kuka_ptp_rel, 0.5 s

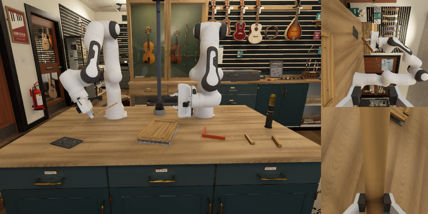R joints -65 -1 51 152 42 43 -155, 443 -406 137, 1 45 -89, 96 24 13, 26. L joints 5 10 9 149 103 83 -70, 434 69 216, 1 -100 -1, -1 -1 100, 42. Camera 1476 -18 463, -97 2 -26, 2 100 -1

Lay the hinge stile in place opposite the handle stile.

R: PTP_REL {A1 6.64, A2 2.53, A3 2.78, A4 -2.20, A5 18.36, A6 9.34, A7 26.51}
R: GRIP(0.3)
